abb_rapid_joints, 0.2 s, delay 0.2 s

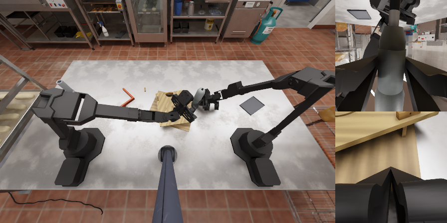R joints 30 13 134 97 34 -133, 343 -179 779, 17 73 -67, 97 -23 -1, 0. L joints 83 26 90 -110 30 -64, 231 -143 952, 57 -79 -23, 82 57 7, 29. Head 0 60. Camera -93 0 1412, 50 0 -87, 0 -100 0
T_ROB_R: MoveAbsJ [29.8,13.0,134.2,96.5,33.5,-133.4], vmax, fine, tool0;
T_ROB_R: g_MoveTo 0.0;
T_ROB_L: MoveAbsJ [83.1,26.3,89.9,-109.9,30.1,-64.2], vmax, fine, tool0;
T_ROB_L: g_MoveTo 29.2;
Set_head [0.0,59.9];

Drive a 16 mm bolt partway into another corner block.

T_ROB_L: MoveAbsJ [80.0,27.5,83.5,-102.2,33.9,-71.3], vmax, fine, tool0;
T_ROB_L: g_MoveTo 19.2;
